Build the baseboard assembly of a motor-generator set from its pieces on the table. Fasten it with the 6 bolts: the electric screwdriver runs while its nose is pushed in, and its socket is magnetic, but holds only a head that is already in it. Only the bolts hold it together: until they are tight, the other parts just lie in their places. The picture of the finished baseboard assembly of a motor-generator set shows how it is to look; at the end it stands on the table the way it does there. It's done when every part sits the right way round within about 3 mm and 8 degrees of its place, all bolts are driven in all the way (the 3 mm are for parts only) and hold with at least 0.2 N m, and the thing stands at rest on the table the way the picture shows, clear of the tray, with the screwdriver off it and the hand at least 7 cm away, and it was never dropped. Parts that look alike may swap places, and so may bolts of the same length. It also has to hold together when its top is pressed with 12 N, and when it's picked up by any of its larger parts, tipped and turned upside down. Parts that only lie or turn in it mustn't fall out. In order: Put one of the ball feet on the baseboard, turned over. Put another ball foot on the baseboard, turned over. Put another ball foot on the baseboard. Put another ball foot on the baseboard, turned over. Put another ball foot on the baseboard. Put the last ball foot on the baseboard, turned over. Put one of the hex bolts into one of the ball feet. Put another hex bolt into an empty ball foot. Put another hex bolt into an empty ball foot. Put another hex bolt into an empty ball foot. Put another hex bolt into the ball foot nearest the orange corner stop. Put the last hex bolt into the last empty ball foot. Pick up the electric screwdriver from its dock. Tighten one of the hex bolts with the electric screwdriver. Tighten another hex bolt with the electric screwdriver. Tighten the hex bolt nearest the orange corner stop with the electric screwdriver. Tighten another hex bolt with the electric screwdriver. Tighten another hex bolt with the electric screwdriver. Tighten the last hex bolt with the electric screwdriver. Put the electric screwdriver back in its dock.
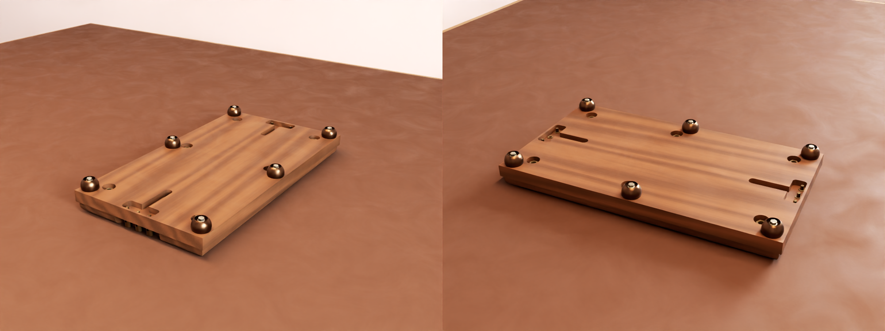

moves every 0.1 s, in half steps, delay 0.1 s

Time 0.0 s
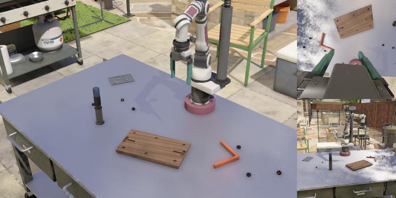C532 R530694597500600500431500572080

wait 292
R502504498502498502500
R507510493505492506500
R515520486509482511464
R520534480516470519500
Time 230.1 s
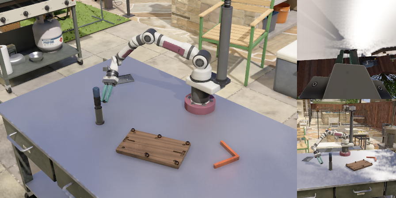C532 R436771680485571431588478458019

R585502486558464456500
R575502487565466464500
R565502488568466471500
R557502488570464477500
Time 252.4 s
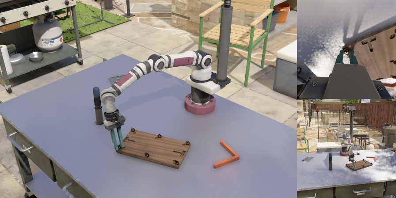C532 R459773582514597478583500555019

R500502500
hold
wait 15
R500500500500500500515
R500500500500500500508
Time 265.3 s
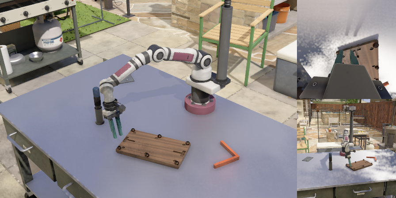C532 R456765601515598487572499570022

R499486611512466503500
R501486612512464501500
R501486614512462499500
R501488612510462499500
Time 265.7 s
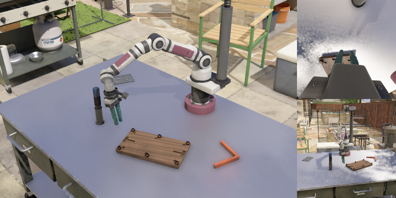C532 R456762625515599497551495586022

R502492606510464497500
R504494602510464497500
R503494608510460497500
R503496614510458495500
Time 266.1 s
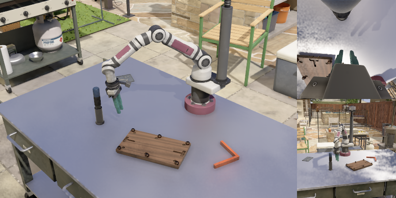C532 R457760648515599506525490596022

R505498616509456493500
R507498614509456491500
R507500610509456489500
R507504608509456489500
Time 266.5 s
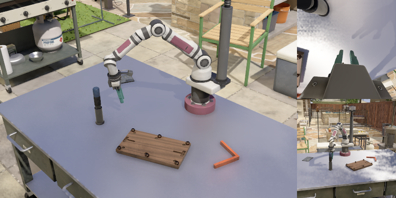C532 R458760672517597516492485599022

R504506606507458489500
R504508606507460487500
R505510610507460485500
R505512612505458485500
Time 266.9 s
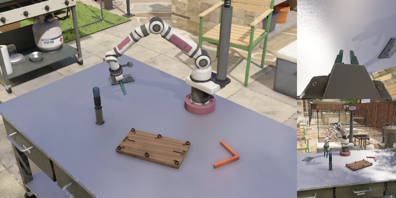C532 R460762695520595525461484591022

R505514610504458483500
R505518608504460483500
R504520606504462483500
R504524604502464484500
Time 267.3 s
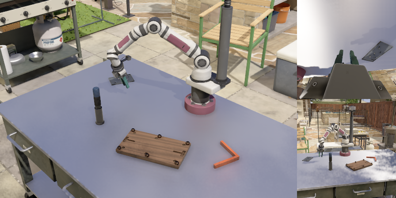C532 R461765718523592532435490575022

R504524600503466486500
R503522592503470488500
R502520584503472488500
R503518568503478490500
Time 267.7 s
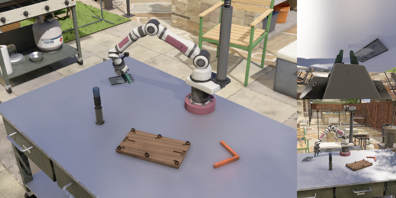C532 R462770738525589537419498558022

R502512546501486494500
R501506526502492498500
R501504510
R500502502502498500500
